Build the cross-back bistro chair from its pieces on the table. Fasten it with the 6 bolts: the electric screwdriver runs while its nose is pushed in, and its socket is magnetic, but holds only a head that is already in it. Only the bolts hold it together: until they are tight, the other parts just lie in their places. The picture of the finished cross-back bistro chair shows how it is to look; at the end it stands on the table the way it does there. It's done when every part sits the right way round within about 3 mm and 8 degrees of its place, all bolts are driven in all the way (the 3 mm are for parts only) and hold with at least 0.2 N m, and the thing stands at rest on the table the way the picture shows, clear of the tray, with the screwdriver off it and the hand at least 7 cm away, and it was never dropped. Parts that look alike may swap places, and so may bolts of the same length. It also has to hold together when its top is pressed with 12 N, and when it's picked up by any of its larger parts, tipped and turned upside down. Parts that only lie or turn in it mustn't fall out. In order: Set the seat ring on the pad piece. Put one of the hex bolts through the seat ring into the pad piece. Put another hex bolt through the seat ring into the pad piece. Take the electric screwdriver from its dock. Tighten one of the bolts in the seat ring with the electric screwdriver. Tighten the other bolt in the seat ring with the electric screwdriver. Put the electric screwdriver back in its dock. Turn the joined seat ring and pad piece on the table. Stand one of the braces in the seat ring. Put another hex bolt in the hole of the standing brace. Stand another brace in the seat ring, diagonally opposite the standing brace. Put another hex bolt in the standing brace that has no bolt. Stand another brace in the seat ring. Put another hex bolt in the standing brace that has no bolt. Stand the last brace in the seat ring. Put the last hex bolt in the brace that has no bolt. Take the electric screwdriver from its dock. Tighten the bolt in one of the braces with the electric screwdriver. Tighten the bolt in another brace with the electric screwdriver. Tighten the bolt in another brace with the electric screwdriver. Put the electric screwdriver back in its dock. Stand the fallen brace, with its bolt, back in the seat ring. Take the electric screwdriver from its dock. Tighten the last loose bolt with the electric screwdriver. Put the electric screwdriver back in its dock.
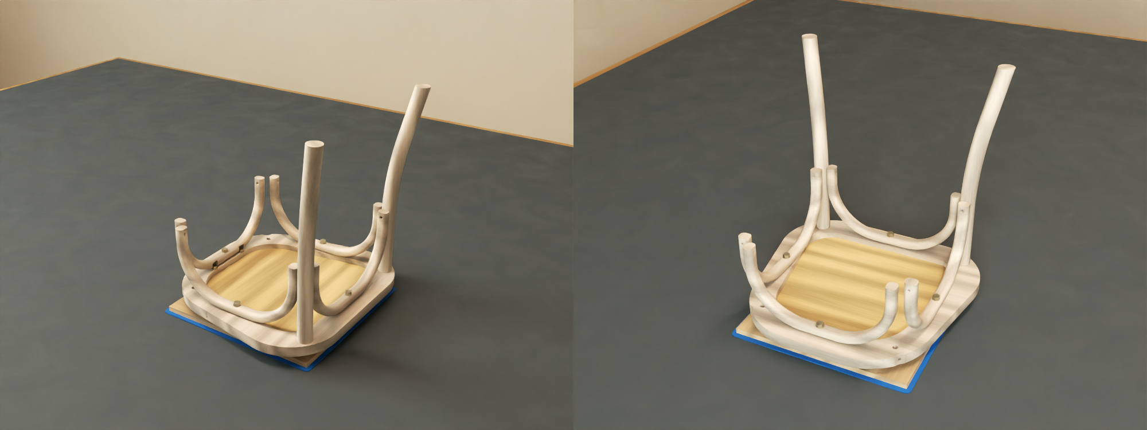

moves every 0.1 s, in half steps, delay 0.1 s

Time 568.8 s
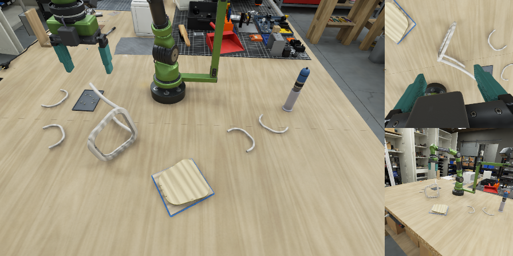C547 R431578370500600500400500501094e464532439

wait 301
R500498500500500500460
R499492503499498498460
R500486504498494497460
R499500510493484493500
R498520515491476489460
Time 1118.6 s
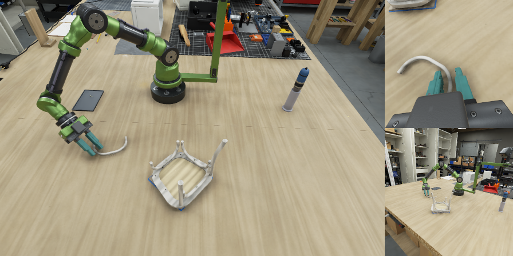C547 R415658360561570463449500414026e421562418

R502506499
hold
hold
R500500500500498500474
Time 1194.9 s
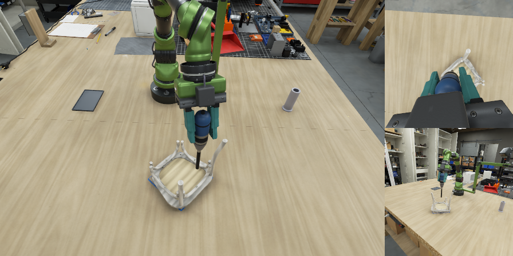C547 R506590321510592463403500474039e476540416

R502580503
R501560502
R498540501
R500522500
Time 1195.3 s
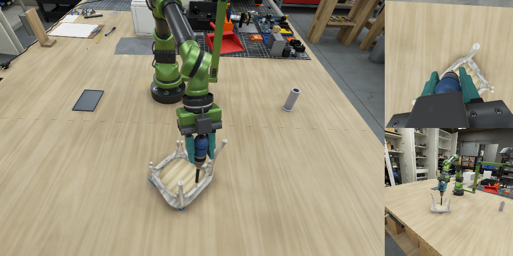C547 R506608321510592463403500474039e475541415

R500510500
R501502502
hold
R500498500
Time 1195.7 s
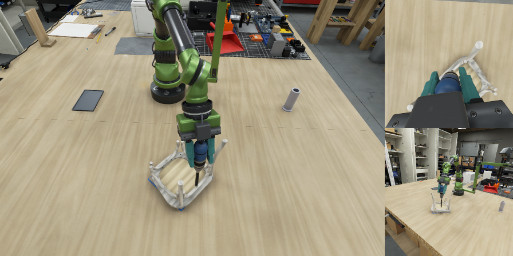C547 R506612321510592463403500474039e475542414

hold
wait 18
R501502502
R500508504
R500510504
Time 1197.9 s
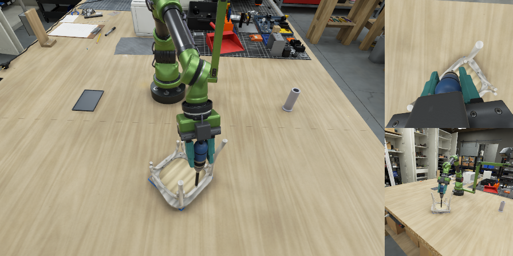C547 R506612321510592463403500474039e475542414

R500508504
R502506503
R501506502
R500504500
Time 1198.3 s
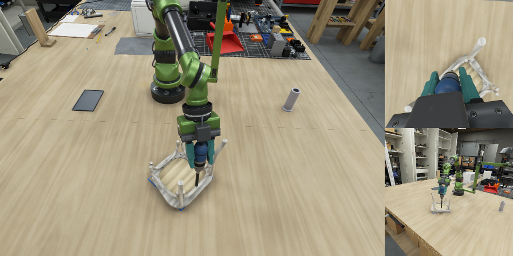C547 R506614322510592463403500474039e475542414

R499504498
R502504499
hold
hold
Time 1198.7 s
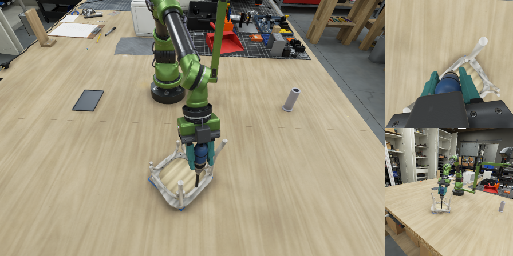C547 R506616322510592463403500474039e475542414

R500500500
R500502500
hold
R498502501
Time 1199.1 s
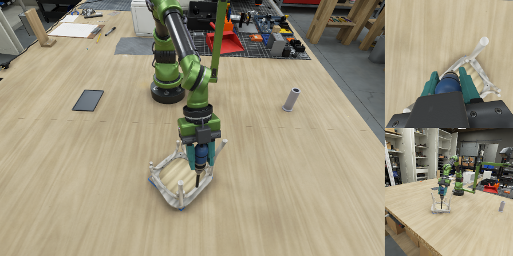C547 R507616322510592463403500474039e475542413

R498504501
hold
hold
R500506500
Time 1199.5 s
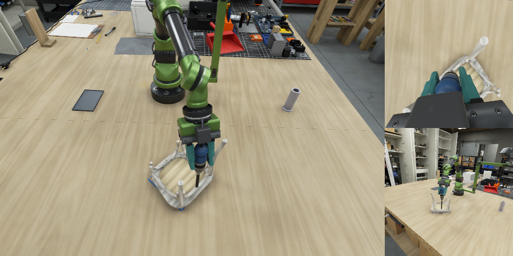C547 R507616322510592463403500474039e475542414

hold
hold
R500506500
hold
R500508500
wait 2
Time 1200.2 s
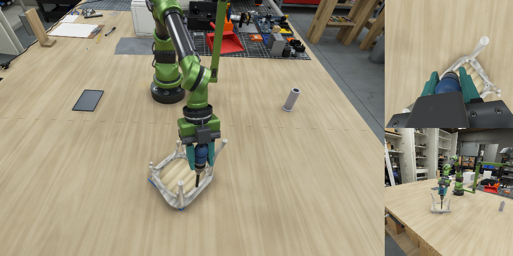C547 R507616322510592463403500474039e475542413

R500508500
hold
hold
hold
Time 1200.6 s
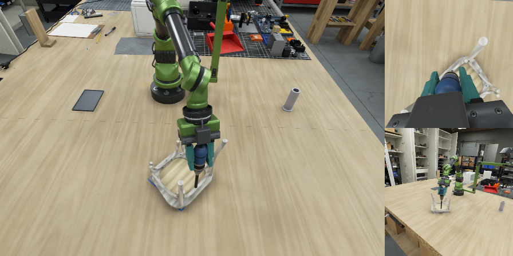C547 R506616321509592462403499474039e476542413

hold
hold
hold
hold
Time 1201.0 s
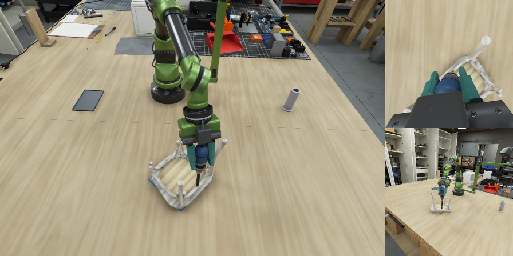C547 R507616322511592463403501474039e475542413

hold
hold
hold
hold
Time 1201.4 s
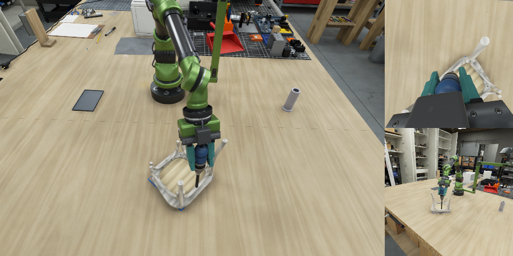C547 R507617321510592462403500474039e475542413

hold
hold
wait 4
R498506501
hold
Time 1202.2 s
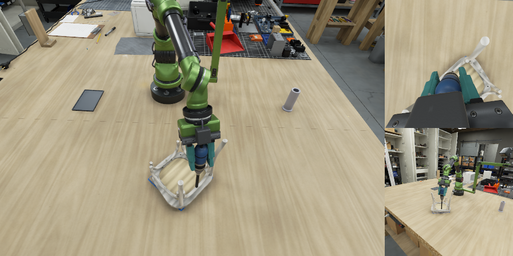C547 R507617321510592462403500474039e475542413

R498508501
R498510501
R498512501
R498512501
R498512501
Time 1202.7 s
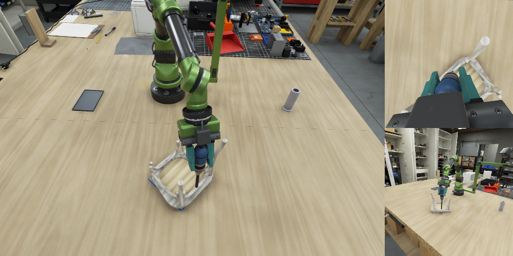C547 R507617321511592462403501474039e475542413

R498512501
R498514501
hold
hold
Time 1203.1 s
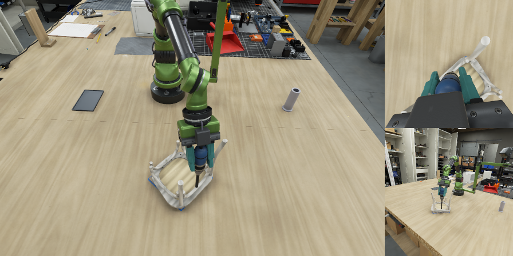C547 R507618321511592462403501474039e475542413

hold
R499514503
hold
hold
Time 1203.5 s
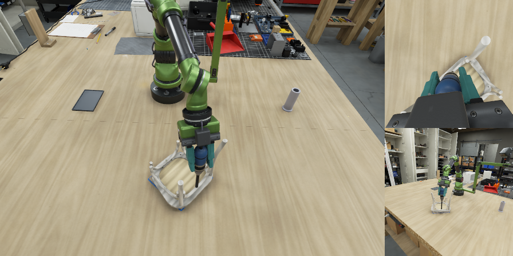C547 R507618321511592462403501474039e475542413

hold
hold
R498514501
hold
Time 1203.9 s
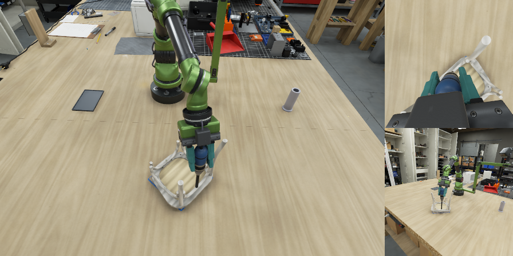C547 R507618321511592462403500474039e475542413

hold
hold
hold
hold
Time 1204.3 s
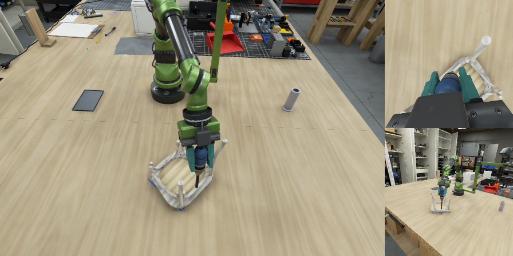C547 R507618321511592462403500474039e475542413

hold
R498514501
hold
hold
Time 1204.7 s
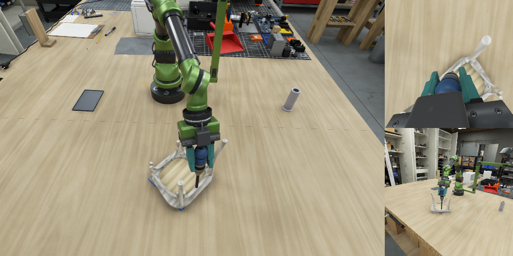C547 R507618321511592462403500474039e475542413

hold
hold
R498514501
hold
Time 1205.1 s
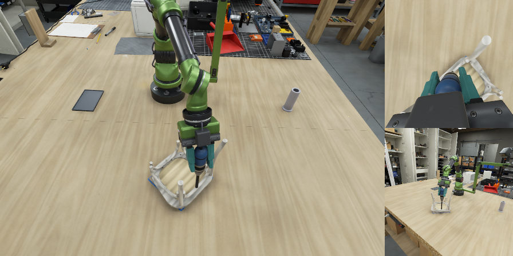C547 R507618321511592462403501474039e475542413

hold
hold
R499514503
hold
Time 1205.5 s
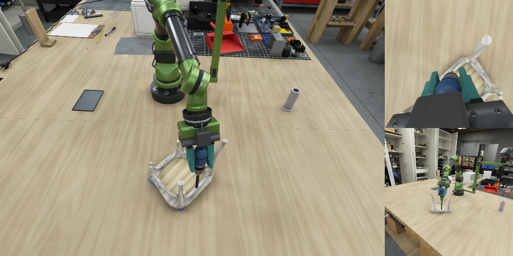C547 R507618321511592462403501474039e475542413

R498514501
R498514501
hold
hold
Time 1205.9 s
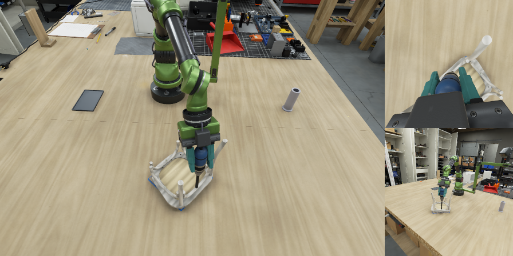C547 R507619321511592462403500474039e475542413

R498514501
hold
R498516501
hold
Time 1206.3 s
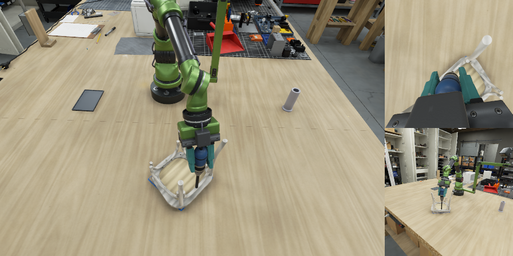C547 R507619321511592462403500474039e475542413

hold
hold
hold
hold
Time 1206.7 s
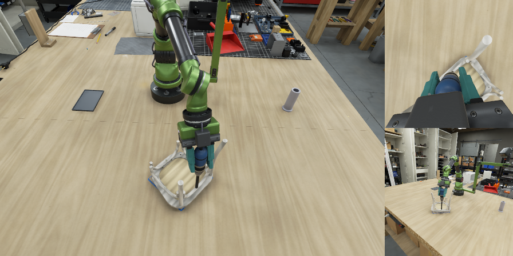C547 R507619321511592462403500474039e475542413

hold
hold
hold
hold
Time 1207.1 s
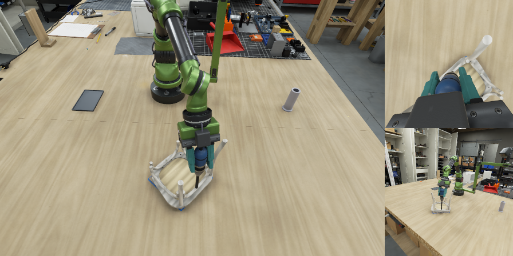C547 R507619321511592462403500474039e475542413

hold
hold
hold
hold
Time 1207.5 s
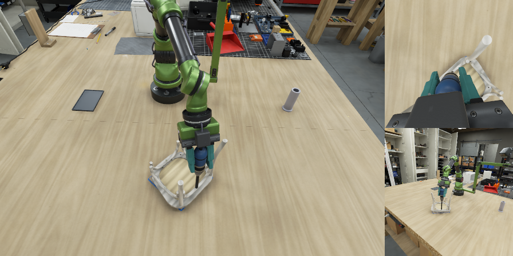C547 R507619321511592462403500474039e475542413

Re530500503
R499508503
R501496502
R501486502
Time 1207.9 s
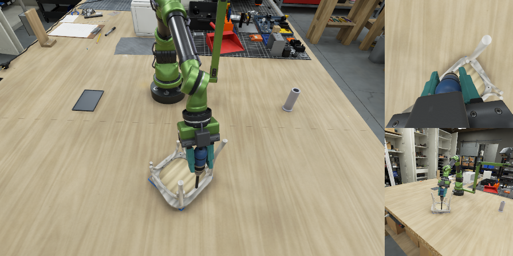C547 R507619321510592462403500474039e479542414

R500482500
R500476500
R500480500
R501490502
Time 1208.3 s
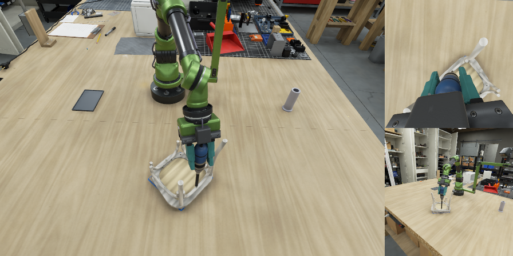C547 R506615321510592463403500474039e479542414

hold
hold
R500498500
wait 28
R500488500
R498474501
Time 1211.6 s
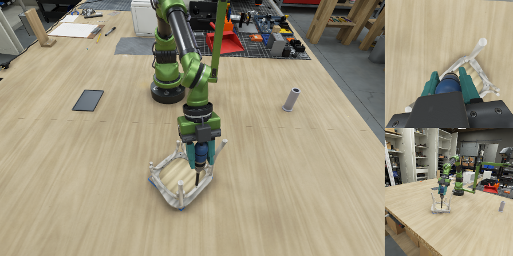C547 R507615322510592463403500474039e479541415

R483470515501496502500
R463478535501490502500
R446488553502484499500
R435494559502480499500
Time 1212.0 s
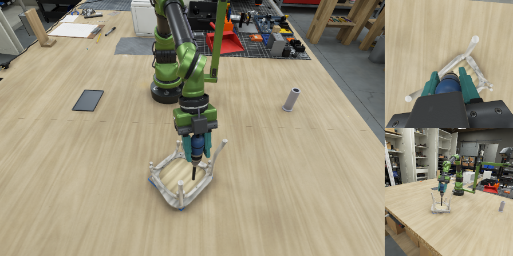C547 R503610325511592464404500471039e477539419

R432494561500480500500
R433494563500480500500
R440496556500482500500
R453500546500484500500
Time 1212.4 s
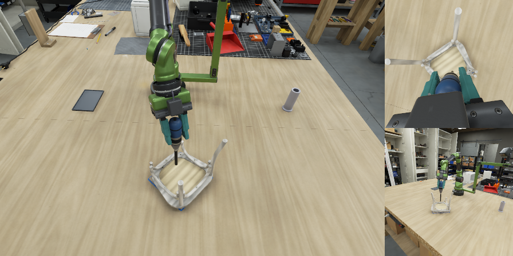C547 R488609338517592466410500457039e471533432

R471508530
R485514514
R495514503
R498508501500498500500
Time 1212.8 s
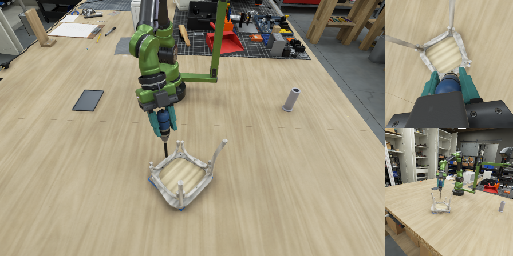C547 R482610345519592467413500451039e470532438

hold
hold
R500498500
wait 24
R500502500
R497508499
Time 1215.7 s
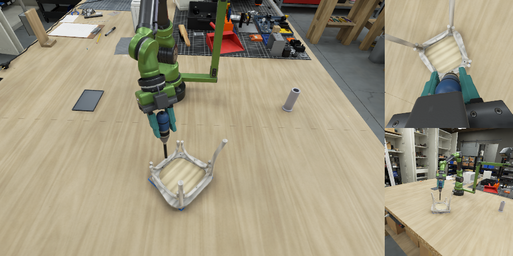C547 R481612345520592467413501450039e470532437

R497512499
R499510498
R500508500
R501506502
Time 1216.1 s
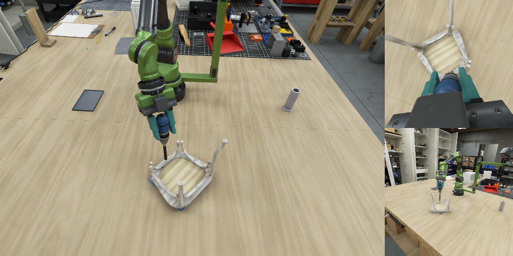C547 R481614345520592467413501450039e469532436

R498504501
R498504501
hold
R500500500
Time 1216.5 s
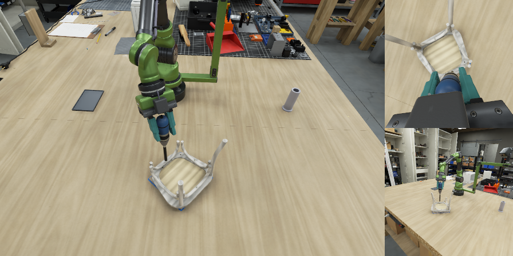C547 R481615345520592467414501450039e469532436

R500500500
R500502500
hold
R500502500
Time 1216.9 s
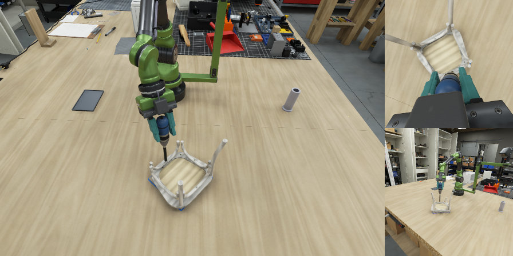C547 R481616345520592467414500450039e469532436

hold
R500504500
hold
R501506502
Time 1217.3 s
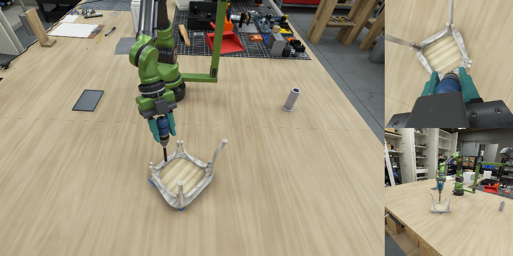C547 R481616345520592467414500450039e469532436

hold
R500506500
R500508500
hold
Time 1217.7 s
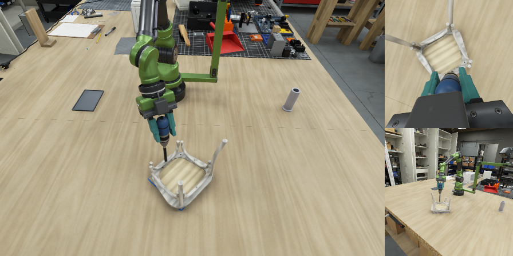C547 R481616345520592467413500450039e469532436

hold
hold
hold
R503508501
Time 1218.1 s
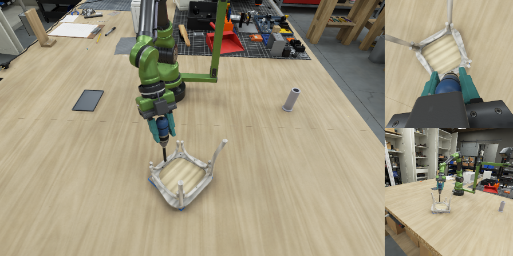C547 R481617345519592467413500450039e469532436

hold
R500508500
hold
R497508502502500503500
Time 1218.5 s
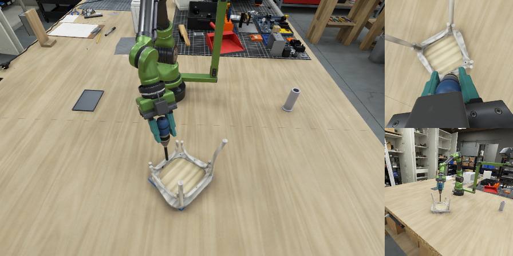C547 R481617345521592466413501450038e469532435

R498508504
hold
hold
hold
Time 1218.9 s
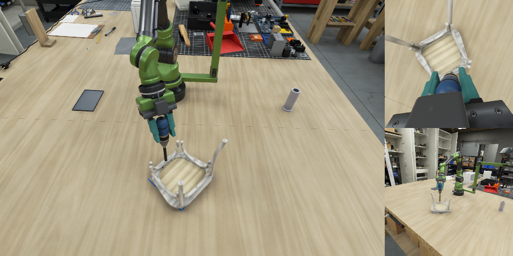C547 R481617345519592466413500450038e469532436

hold
hold
hold
hold
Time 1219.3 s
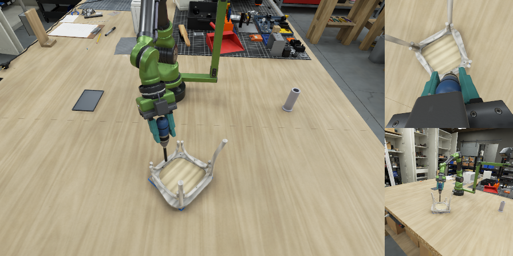C547 R481617345519592466413499450038e469532435

hold
hold
hold
hold
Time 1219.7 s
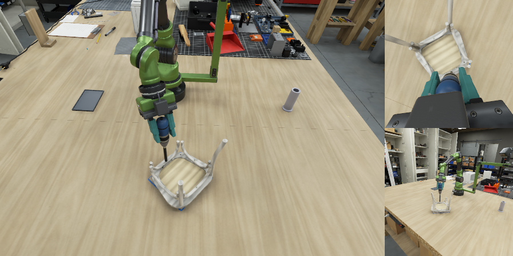C547 R481617345519592466413499450038e469532435

hold
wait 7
R501508502
R501510502
hold
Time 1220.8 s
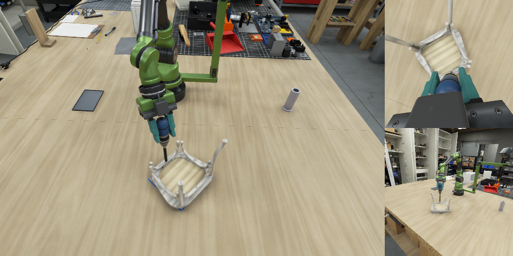C547 R481617345519592466413500450038e469532435

R502510503
hold
hold
R501510502
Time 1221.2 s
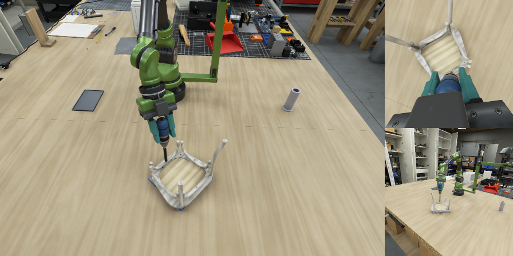C547 R481617345519592466413499450038e469532435

hold
hold
R502510503
hold
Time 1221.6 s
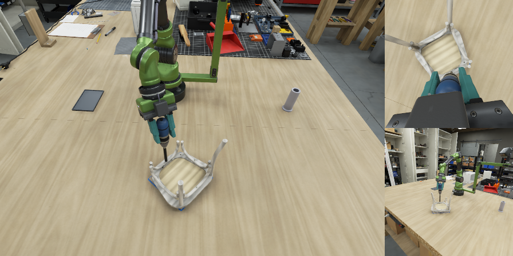C547 R481618345519592466413500450038e469532435

hold
R501510502
hold
hold
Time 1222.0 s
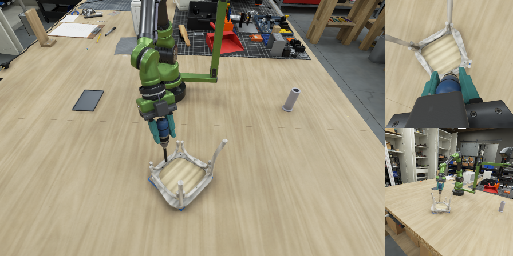C547 R481618345519592466413500450038e469532435

hold
hold
hold
hold
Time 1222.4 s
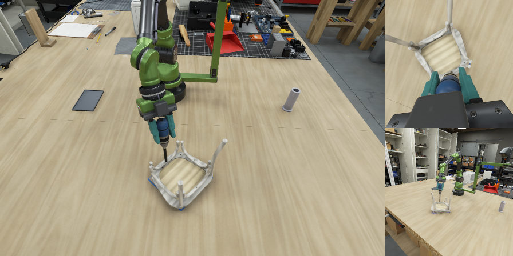C547 R481618345519592467413500450038e469533435

R502510503
hold
hold
hold
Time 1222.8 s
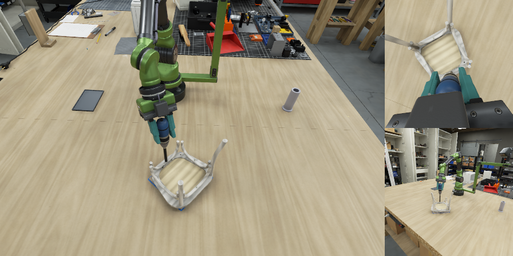C547 R481618345519592466413499450038e469532435

R501510502
hold
hold
hold
